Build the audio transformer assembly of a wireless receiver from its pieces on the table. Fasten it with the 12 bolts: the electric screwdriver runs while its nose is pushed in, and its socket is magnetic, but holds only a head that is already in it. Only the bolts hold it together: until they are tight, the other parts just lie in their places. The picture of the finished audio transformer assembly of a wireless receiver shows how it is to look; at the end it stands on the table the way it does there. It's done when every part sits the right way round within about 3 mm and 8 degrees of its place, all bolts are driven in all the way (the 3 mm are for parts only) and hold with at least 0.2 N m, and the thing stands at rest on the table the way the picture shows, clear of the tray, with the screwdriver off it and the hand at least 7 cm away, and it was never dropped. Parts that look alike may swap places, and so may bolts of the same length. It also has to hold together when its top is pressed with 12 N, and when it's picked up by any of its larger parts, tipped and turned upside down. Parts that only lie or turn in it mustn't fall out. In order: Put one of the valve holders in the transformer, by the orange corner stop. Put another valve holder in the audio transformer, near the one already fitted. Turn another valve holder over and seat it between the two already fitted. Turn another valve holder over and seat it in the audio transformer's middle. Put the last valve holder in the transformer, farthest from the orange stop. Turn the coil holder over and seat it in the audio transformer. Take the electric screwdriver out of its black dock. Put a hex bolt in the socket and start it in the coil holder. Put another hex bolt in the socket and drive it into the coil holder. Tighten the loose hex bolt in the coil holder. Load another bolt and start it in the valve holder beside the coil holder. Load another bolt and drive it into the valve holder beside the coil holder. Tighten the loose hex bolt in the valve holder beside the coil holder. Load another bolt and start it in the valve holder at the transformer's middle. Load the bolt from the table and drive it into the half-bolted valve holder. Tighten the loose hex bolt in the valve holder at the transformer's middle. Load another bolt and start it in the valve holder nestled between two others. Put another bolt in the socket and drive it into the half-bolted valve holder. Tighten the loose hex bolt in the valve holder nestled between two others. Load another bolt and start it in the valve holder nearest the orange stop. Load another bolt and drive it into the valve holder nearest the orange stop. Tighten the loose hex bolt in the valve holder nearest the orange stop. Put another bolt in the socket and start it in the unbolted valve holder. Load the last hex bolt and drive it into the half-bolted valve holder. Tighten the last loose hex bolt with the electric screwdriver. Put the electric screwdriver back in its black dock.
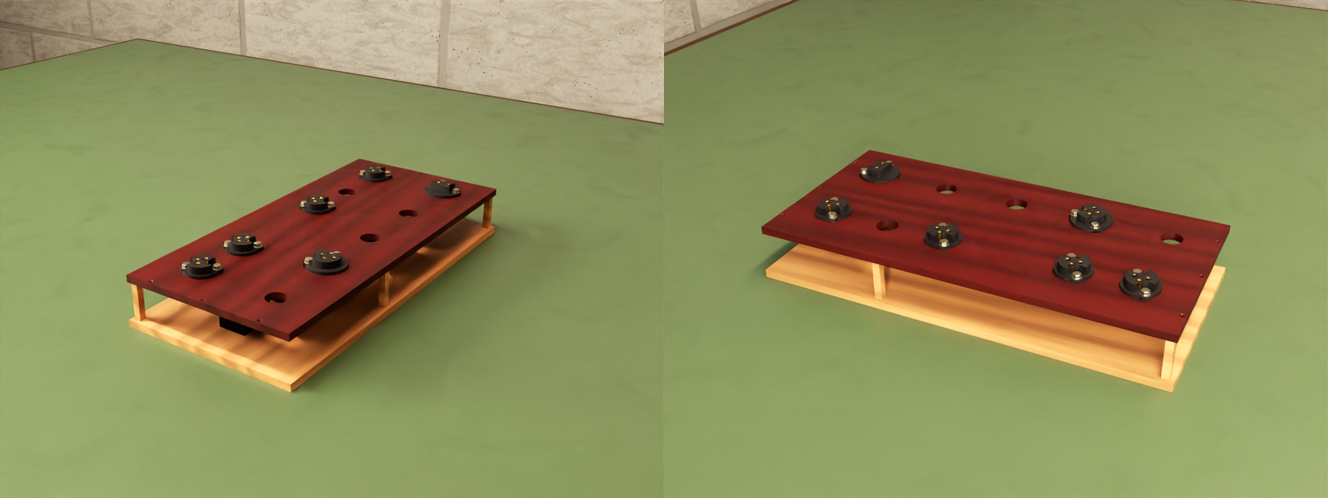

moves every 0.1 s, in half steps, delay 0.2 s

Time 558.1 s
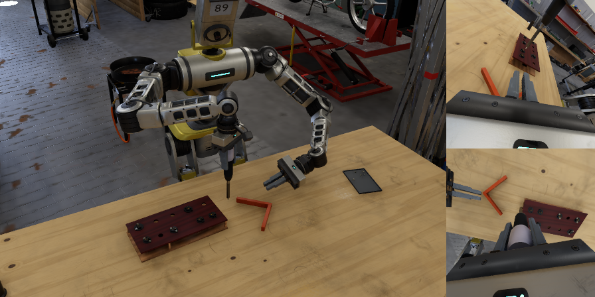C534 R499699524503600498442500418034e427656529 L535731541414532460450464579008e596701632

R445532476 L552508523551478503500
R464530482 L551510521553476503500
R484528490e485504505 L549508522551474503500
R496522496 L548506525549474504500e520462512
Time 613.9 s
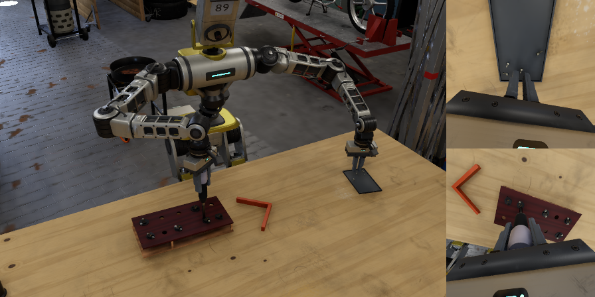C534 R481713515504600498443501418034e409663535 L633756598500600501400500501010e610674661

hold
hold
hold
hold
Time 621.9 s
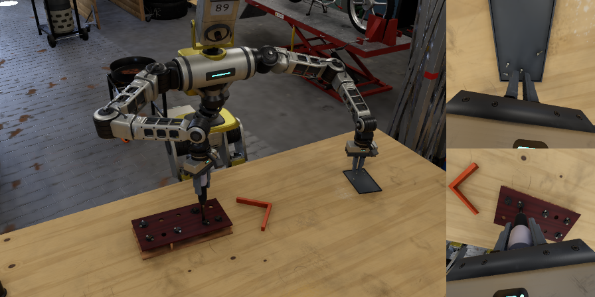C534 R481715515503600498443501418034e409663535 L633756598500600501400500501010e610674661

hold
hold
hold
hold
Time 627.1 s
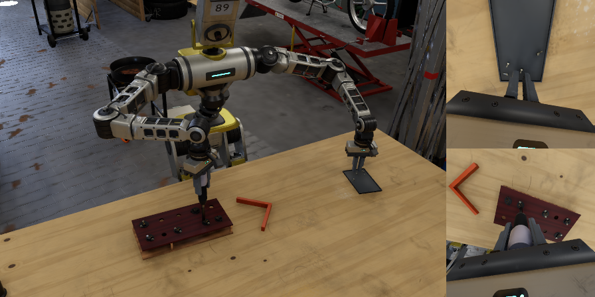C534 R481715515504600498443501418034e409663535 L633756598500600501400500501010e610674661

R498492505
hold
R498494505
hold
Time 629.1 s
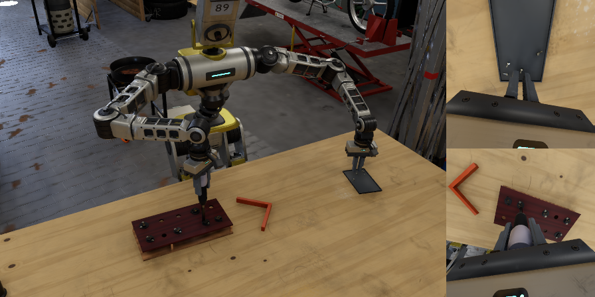C534 R481715514503600498443501418034e409664535 L633756598500600501400500501010e610674661

hold
hold
hold
hold
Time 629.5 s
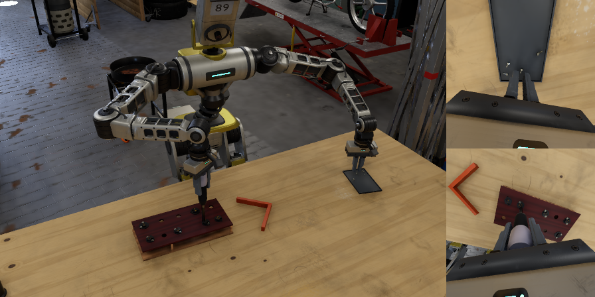C534 R481715514504600498443501418034e409664535 L633756598500600501400500501010e610674661

hold
hold
hold
hold
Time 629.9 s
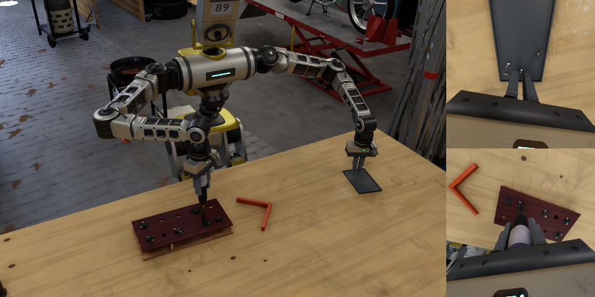C534 R481715514504600498443501418034e409664535 L633756598500600501400500501010e610674661

hold
hold
hold
hold
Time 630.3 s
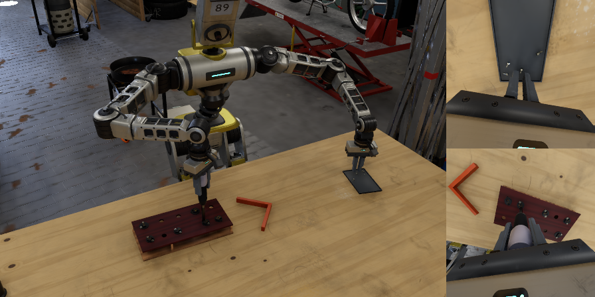C534 R481715514504600498443501418034e409664535 L633756598500600501400500501010e610674661

hold
hold
hold
hold
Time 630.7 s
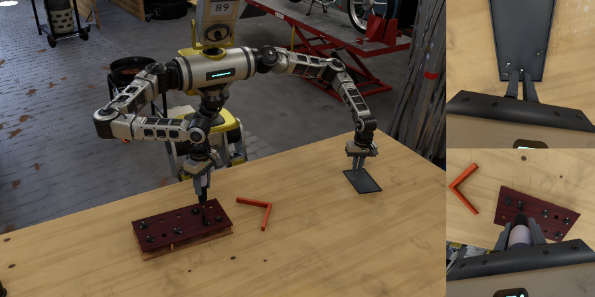C534 R481715514503600498443501418034e409664535 L633756598500600501400500501010e610674661

hold
hold
hold
hold
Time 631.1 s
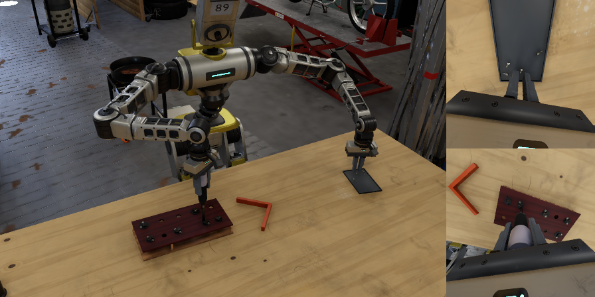C534 R481715514503600498443501418034e409664535 L633756598500600501400500501010e610674661

hold
hold
hold
hold
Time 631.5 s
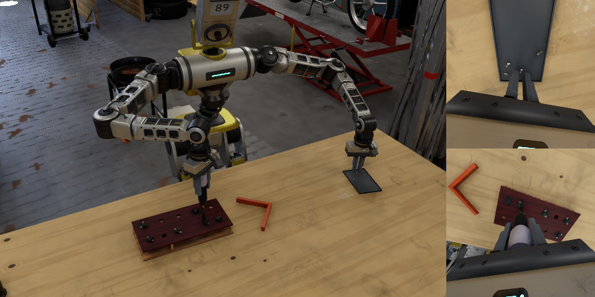C534 R481715514504600498443501418034e409664535 L633756598500600501400500501010e610674661

hold
hold
hold
hold
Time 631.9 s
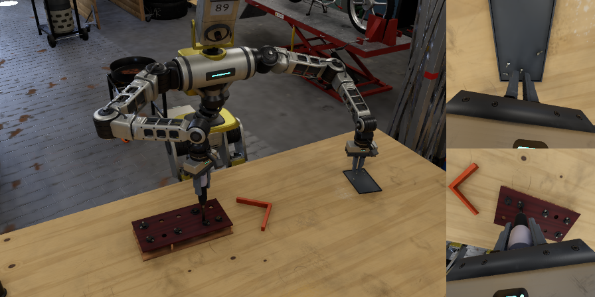C534 R481715514504600498443501418034e409664535 L633756598500600501400500501010e610674661

hold
hold
hold
hold
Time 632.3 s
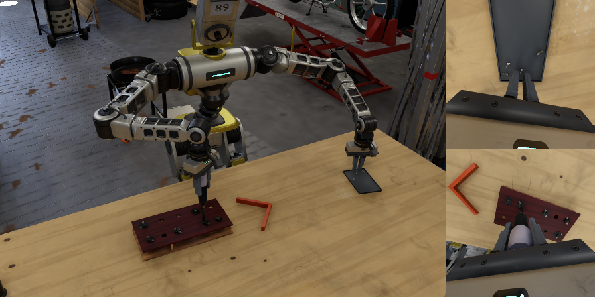C534 R481715514504600498443501418034e409664535 L633756598500600501400500501010e610674661

hold
hold
hold
hold
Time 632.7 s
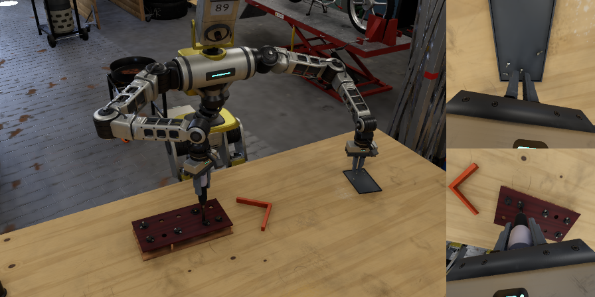C534 R481715514504600498443501418034e409664535 L633756598500600501400500501010e610674661

hold
hold
hold
hold
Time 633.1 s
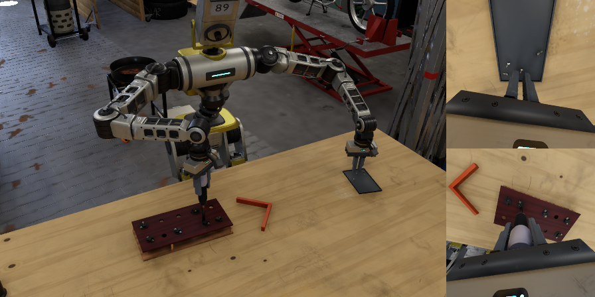C534 R481715514504600498443501418034e409664535 L633756598500600501400500501010e610674661

hold
hold
hold
hold
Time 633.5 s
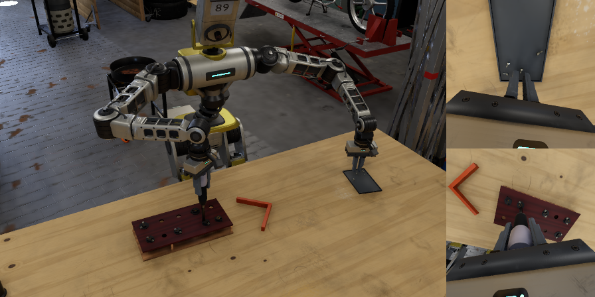C534 R481715514504600498443501418034e409664535 L633756598500600501400500501010e610674661

hold
hold
hold
hold
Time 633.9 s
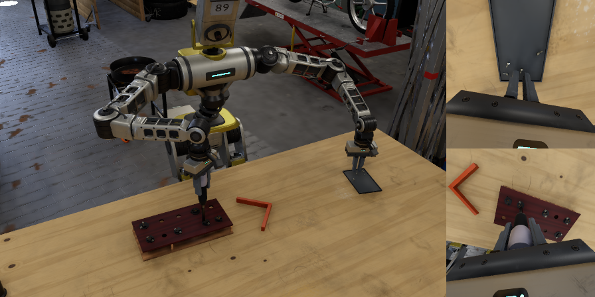C534 R481715514504600498443501418034e409664535 L633756598500600501400500501010e610674661

hold
hold
hold
R498492505500500500500
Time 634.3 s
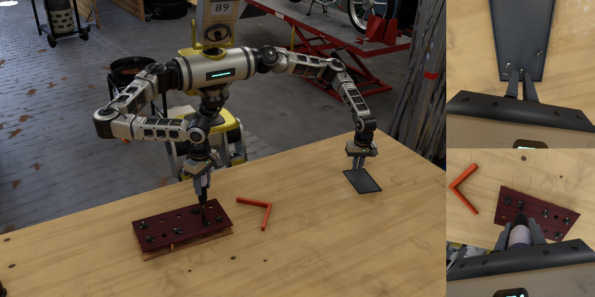C534 R481715514504600498443501418034e409664535 L633756598500600501400500501010e610674661

R497492504500498500500
R498492505500494500500
R498492505498492501500
R498492505498492501500
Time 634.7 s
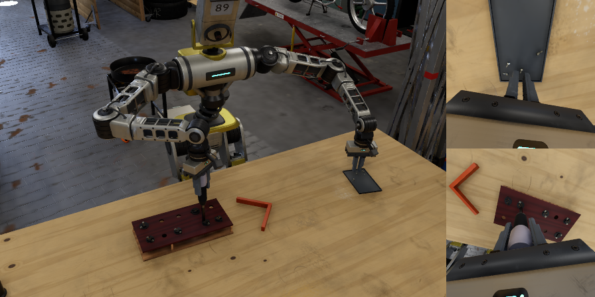C534 R481715514504600499444502417034e408664535 L633756598500600501400500501010e610674661

R498492505498492501500
hold
hold
R498490505
